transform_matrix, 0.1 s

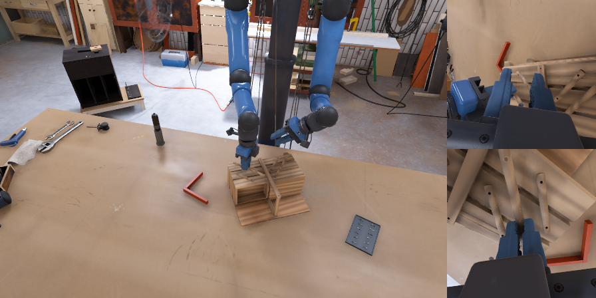R 623 -31 159, 0 -1 -100, 96 -28 0, 9. L 518 71 240, -4 -75 -66, -4 67 -75, 26. Base. Camera 1397 104 948, -72 -21 -67, -27 96 -1
right matrix: 0.276 0.961 -0.002 0.623 0.961 -0.276 -0.005 -0.031 -0.006 -0.001 -1.000 0.159; gripper: 0.009
left matrix: -0.998 -0.044 -0.037 0.518 -0.001 0.665 -0.747 0.071 0.058 -0.745 -0.664 0.240; gripper: 0.026
base: 0.000 0.000 0.000

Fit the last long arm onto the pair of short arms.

right matrix: 0.276 0.961 -0.003 0.623 0.961 -0.276 -0.005 -0.031 -0.005 -0.001 -1.000 0.155; gripper: 0.007
